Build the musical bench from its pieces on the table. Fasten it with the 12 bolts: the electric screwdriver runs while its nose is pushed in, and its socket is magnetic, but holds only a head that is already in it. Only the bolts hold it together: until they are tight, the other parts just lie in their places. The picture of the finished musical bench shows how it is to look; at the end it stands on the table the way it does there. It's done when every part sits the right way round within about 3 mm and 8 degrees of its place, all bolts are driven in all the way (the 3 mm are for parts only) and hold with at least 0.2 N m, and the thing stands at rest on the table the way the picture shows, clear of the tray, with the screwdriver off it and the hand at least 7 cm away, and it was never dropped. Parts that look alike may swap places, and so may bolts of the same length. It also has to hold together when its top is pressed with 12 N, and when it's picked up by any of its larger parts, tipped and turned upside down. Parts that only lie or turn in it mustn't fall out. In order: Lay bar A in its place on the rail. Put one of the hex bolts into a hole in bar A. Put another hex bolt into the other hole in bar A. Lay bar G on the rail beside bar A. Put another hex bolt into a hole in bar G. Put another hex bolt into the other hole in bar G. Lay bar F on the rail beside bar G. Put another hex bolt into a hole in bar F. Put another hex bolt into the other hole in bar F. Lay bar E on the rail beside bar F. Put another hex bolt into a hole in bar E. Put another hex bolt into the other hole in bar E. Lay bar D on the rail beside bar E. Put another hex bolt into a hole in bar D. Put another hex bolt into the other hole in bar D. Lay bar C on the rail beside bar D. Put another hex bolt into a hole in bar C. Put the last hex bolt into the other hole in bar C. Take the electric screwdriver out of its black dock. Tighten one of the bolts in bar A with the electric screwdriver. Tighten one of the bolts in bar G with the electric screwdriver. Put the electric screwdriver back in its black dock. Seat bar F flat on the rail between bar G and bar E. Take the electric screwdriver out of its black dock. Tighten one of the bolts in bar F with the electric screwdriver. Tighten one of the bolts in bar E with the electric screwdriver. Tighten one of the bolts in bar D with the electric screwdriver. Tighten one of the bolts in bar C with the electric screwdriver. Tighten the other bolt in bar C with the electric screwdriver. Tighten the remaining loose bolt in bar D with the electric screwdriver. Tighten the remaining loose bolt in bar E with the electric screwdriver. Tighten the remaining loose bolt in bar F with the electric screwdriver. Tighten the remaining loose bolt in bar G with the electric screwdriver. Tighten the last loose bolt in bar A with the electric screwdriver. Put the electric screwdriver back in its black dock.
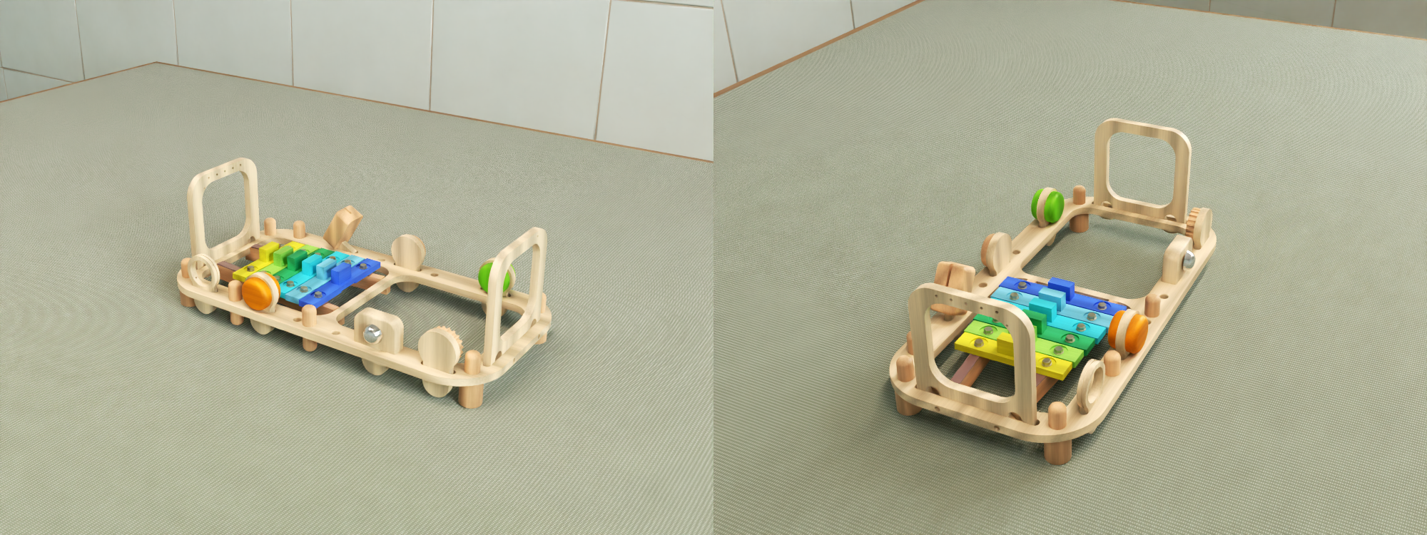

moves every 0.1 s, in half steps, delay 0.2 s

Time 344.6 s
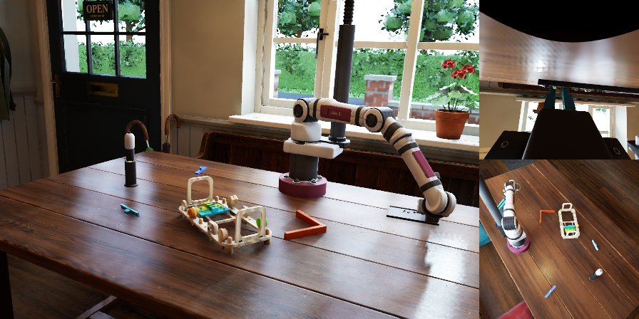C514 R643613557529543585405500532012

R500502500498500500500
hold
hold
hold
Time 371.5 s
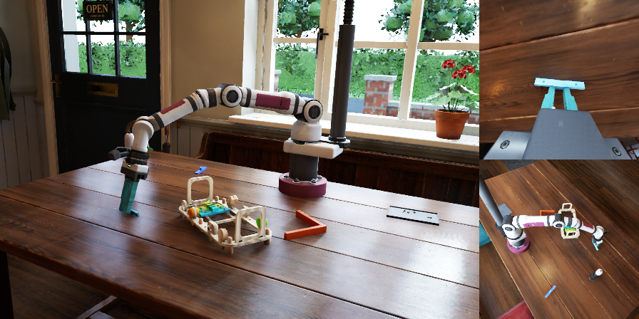C514 R412615541480596479572500430017

R502484502
R502462502502498500500
R504460501506486501500
R511472502510472500500
R515486503512466500500
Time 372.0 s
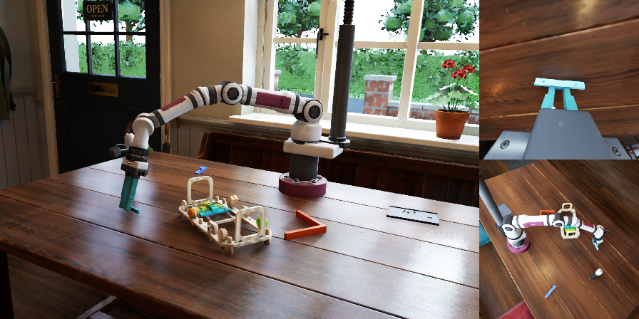C514 R412610541480596480573501432017

R515494505513464502500
R517498505513464502500
R515498505513464502500
R515500505512464500500
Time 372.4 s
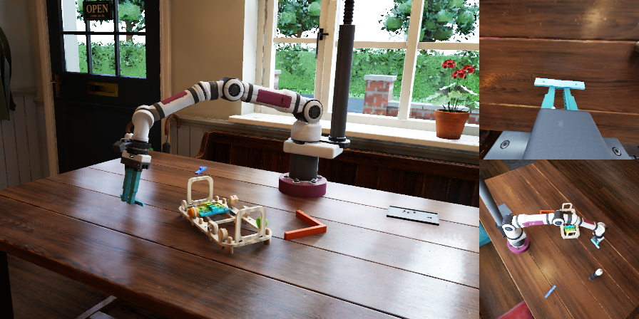C514 R415607542483597484587507452017

R515500503512462500500
R515502505512462500500
R516502507512464498500
R514502508512464498500
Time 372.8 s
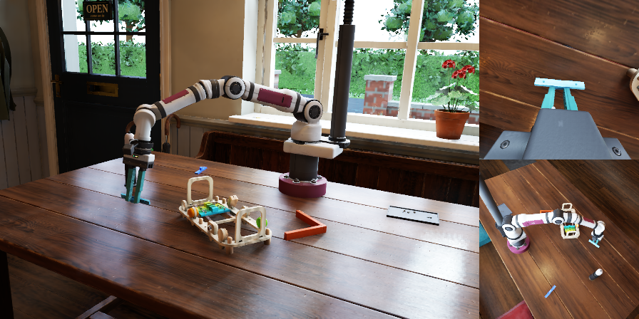C514 R418607542486598488597511478017

R513502506512464498500
R513502506512464498500
R513502506510464498500
R514502508510462498500
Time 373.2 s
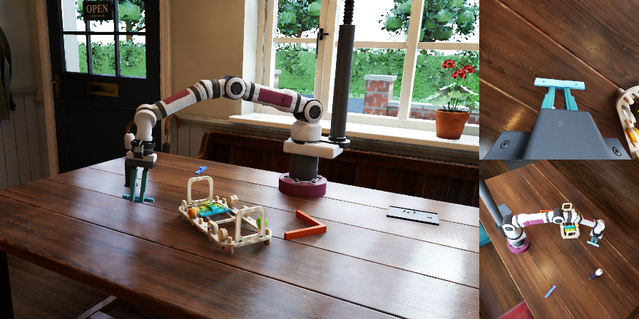C514 R420607544489599493599511502017

R516502507512462498500
R514500508511464496500
R513500506509464496500
R514500508509462496500
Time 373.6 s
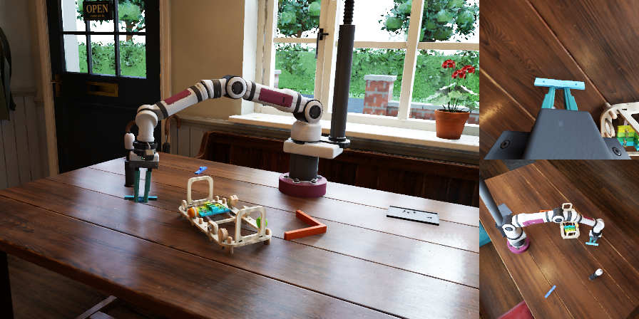C514 R424608545492600499594508534017

R514500508509464496500
R514500508511464494500
R512500508511464494500
R512498508509462494500
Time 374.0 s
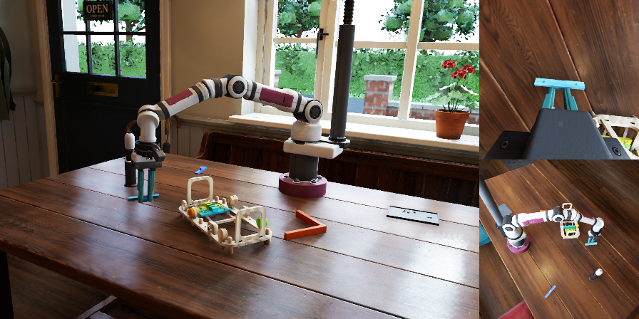C514 R426608547494600504582503558017

R511498506509462494500
R512498508509464494500
R514500510509464492500
R514500510509464492500
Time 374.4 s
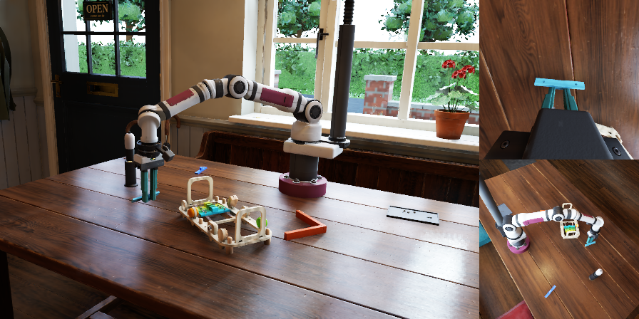C514 R428607548496600509565496576017

R512500508509464492500
R512500508509464492500
R512500508508464490500
R512500508508464490500
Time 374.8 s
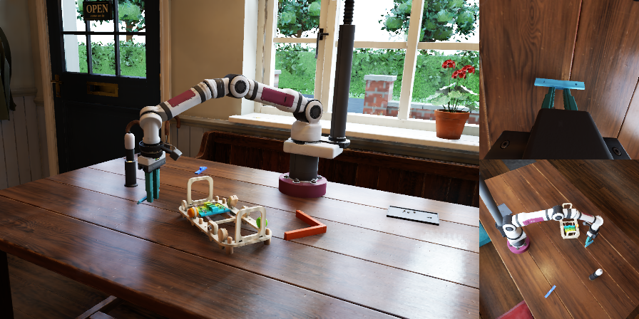C514 R431607550498599515539487591017

R510498508508464490500
R510498508508464490500
R510498508508464490500
R510498508508464490500
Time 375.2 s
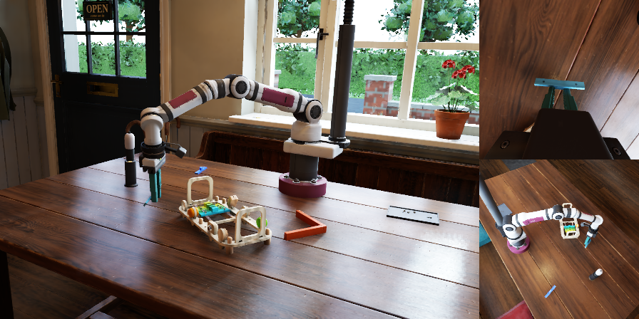C514 R434607552500598520512480597017

R510496508508464488500
R510498508508464488500
R510500510508464488500
R510500510508464486500
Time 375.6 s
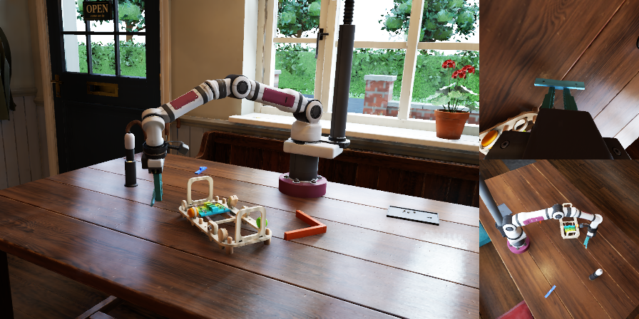C514 R435607553501597525488475596017

R510498508508464486500
R509498506508466486500
R510498508508466486500
R510500508508466486500
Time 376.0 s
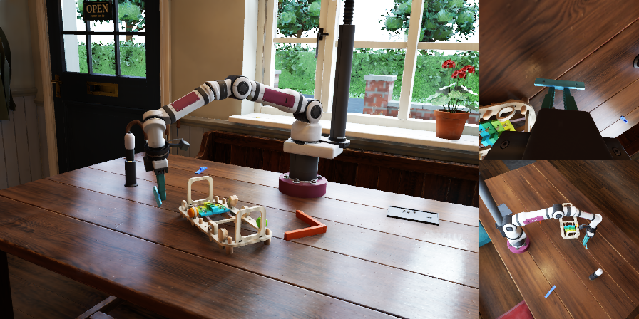C514 R438607555502595532457472586017

R508498509508464486500
R508498509507464484500
R508500509507466484500
R507500507507466484500
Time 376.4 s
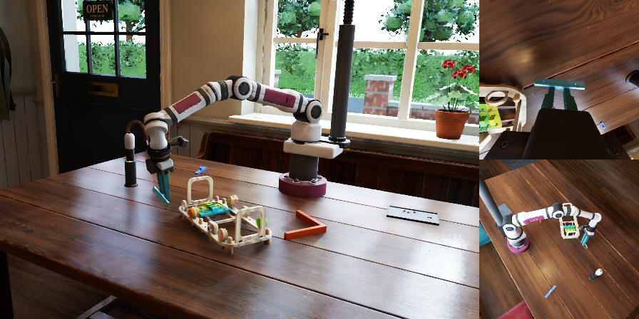C514 R439607557503593537437473573017

R509500506507466482500
R508502509507466482500
R508502509507468482500
R508502509507468482500
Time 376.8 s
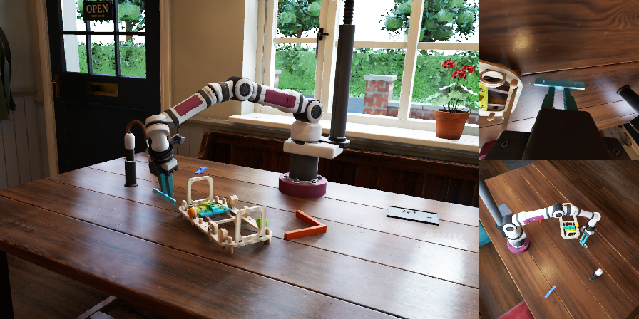C514 R441606559504590543415480550017

R508502509507466482500
R508502509507466482500
R507504507507468482500
R505514505505474483500
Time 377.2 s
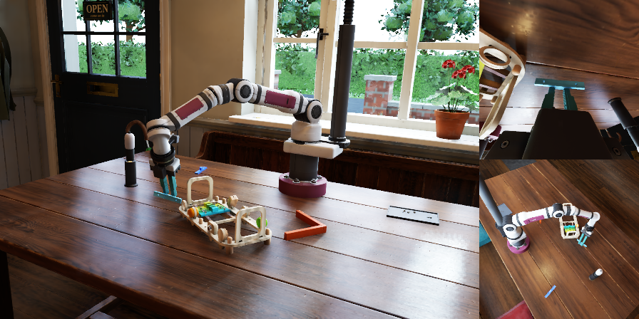C514 R443607560504588547405488529017

R503526506504480487500
R503532504503488493500
R502530500502494498514
R502518500
